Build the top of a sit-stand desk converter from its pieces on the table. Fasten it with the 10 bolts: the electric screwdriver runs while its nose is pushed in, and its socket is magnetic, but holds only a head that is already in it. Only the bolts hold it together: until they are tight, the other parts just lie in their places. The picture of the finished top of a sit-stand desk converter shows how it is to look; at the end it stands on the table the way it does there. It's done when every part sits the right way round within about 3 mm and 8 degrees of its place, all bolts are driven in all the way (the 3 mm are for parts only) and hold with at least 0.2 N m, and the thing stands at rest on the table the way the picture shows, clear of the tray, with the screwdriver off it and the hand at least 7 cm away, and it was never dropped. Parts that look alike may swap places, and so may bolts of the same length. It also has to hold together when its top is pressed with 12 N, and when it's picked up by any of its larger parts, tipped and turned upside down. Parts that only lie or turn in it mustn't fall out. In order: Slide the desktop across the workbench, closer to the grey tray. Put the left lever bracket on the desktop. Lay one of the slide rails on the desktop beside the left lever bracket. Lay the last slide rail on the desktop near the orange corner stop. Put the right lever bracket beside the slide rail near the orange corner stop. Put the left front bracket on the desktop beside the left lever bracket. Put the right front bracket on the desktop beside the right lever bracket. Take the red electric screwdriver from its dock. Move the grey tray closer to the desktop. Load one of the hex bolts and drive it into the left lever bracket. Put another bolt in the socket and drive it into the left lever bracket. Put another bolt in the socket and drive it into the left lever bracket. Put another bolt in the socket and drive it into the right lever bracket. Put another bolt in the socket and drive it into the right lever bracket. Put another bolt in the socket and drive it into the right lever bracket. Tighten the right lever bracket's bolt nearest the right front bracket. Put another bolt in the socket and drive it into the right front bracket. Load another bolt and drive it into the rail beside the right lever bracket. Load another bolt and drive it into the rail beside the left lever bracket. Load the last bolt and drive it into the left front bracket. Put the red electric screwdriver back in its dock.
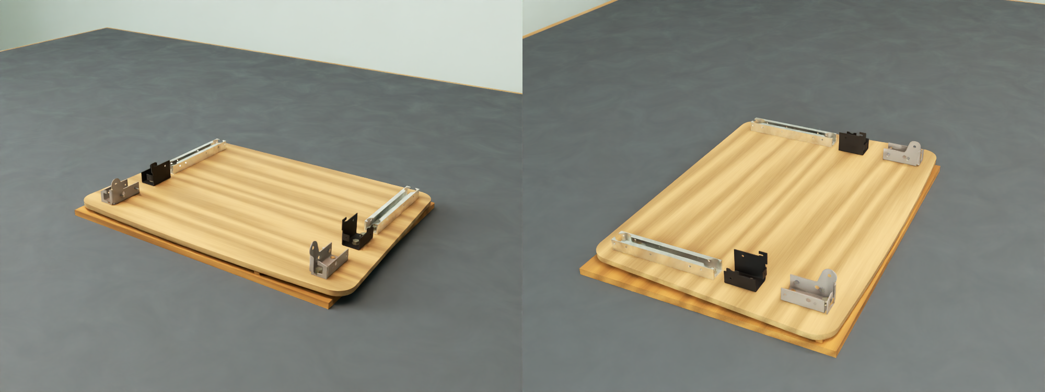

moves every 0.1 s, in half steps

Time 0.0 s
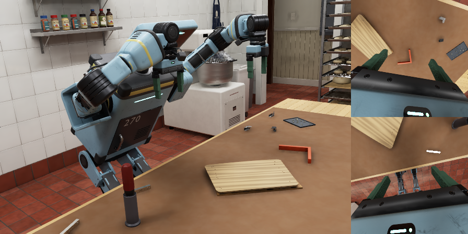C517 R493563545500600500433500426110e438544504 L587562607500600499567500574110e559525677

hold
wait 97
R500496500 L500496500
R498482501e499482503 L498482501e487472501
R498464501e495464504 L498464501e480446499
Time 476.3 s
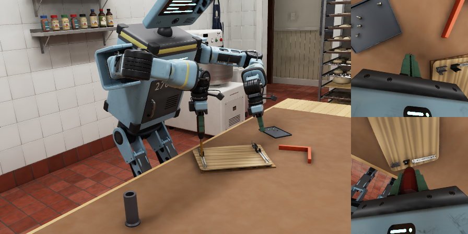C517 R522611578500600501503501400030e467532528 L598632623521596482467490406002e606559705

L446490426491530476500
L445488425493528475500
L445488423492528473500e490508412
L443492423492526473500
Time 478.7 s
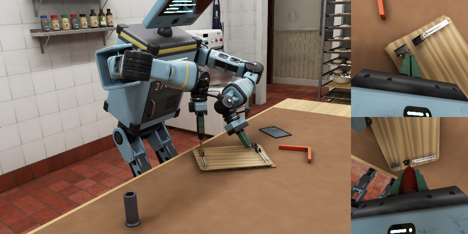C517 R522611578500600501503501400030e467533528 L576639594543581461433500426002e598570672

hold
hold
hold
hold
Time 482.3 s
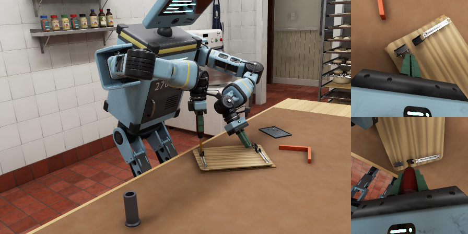C517 R522611582501600501504501400030e470533529 L576639594543581461433500426002e598570672

hold
R501508497500502500500
hold
hold
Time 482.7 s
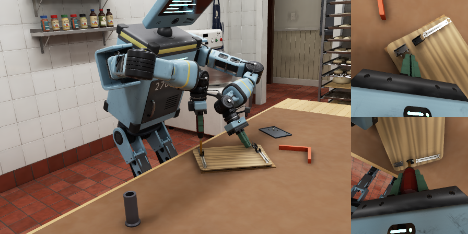C517 R522611582501600501503501400030e470533529 L576639594543581461433500426002e598570672

hold
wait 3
R502508499
hold
R501508497
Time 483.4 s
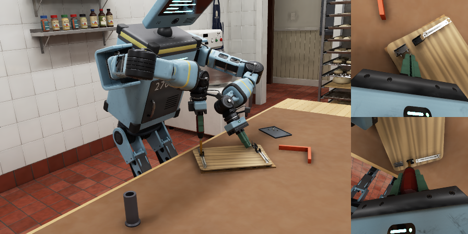C517 R522612582500600501503500400030e470533529 L576639594543581461433500426002e598570672

hold
hold
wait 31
R501506497500498500500
R502502499500496500500
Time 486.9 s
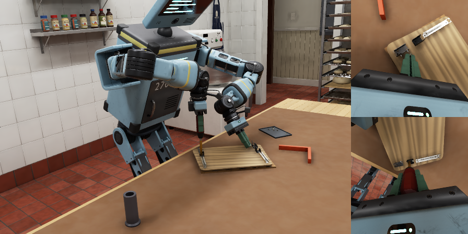C517 R522611582500600501504501400030e470533529 L576639594543581461433500426002e598570672

R502494499500494500500
R502480499500494500500
R504464499 L500514500
R510450498500498500500 L500506500
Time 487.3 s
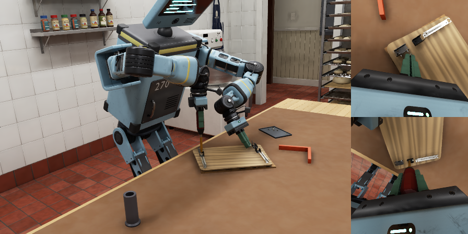C517 R522606582501600501508501400030e469530529 L576639594543581461433500426002e598570672

R522446500 L500496500
R539444500e518466514 L497482499498502501500
R556446502500502500500 L494466496492504495500e505482502
R571448507500504500500 L488462492485508489500
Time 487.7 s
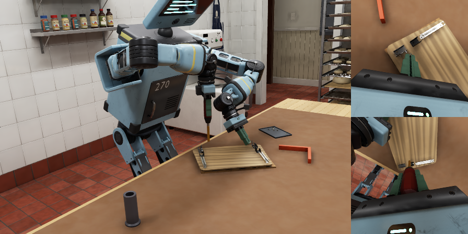C517 R530595582500600501507501400030e473524532 L575635594543580459432499427002e599568672

R581450505499504498500 L481464484476514481500
R581458505 L472478483470518477500
R583454504499502498500 L466476479461522472500
R577460505499504498500 L462478478458522469500
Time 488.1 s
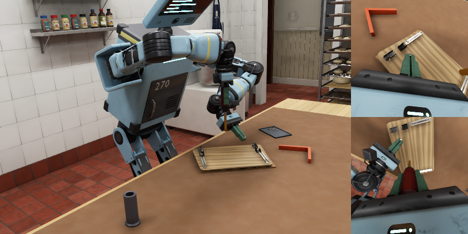C517 R548584583501600501505501400030e485520539 L570628590549560436422496437002e598570672

R563474503 L459478477458520469500
R545488500500502500500 L464476478461518470500
R525502499 L468478482466516472500
R511506500 L473484487472514477500
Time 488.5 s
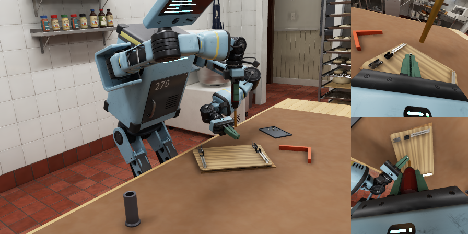C517 R559581583501600501503501400030e492520544 L561623585548527417414498450002e594577670

R503504501 L484490491482508486500e490510485
R500502500 L490496495491504493500
hold
hold
L500500500500500500500
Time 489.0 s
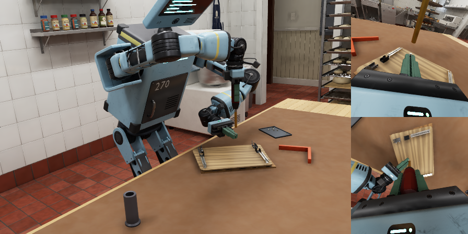C517 R559582583501600501503500400030e492521545 L559622584546516413411500453002e593579668

hold
hold
L500502500
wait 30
R500504500
R499512503
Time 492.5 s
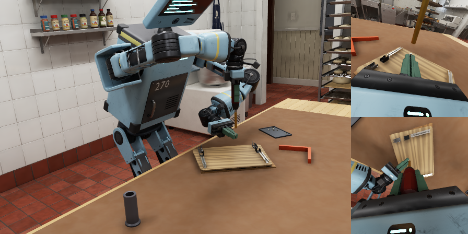C517 R559583583501600501503501400030e492521544 L559622584546516413411500453002e592579668

R500518504e503502501
R500522504
R499520503
R500516500
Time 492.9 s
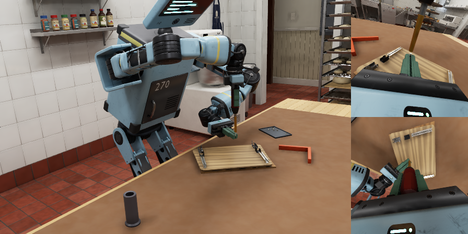C517 R559587584501600500503500400030e493523544 L559622584546516413411500453002e593579668

R500512500 L500498500
R500508500
R500504500500490500500
R501504497500478500500
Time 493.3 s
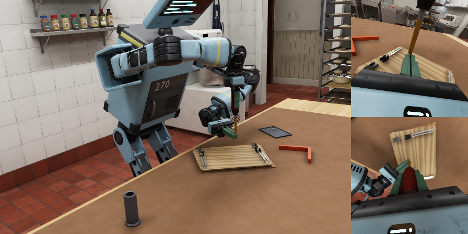C517 R559589584501600501509501400030e493524544 L559622584546517413412500453001e593579668

R502502499500468500500
R501502502500460500500
R498502505499456498500e500500500
R495502504499454498500
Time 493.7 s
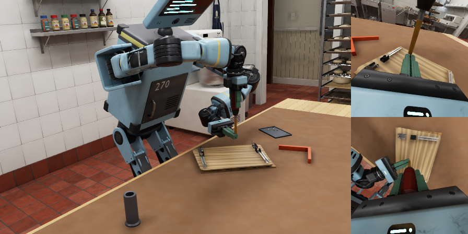C517 R559589584501600500539500408030e493525544 L559622584546516413412500453002e593579668

R496502501500460500500
R497504497501470502500
hold
R499502498500502500500
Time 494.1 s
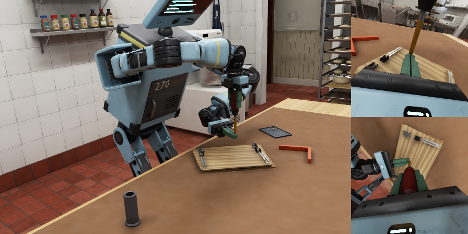C517 R559590584501600500554500416030e493526544 L559622584546516413411500453001e593579668

R500502500500530500500
R501500502500560500500e501490504
R500500500500582500500
R500500500502592499500e500486504
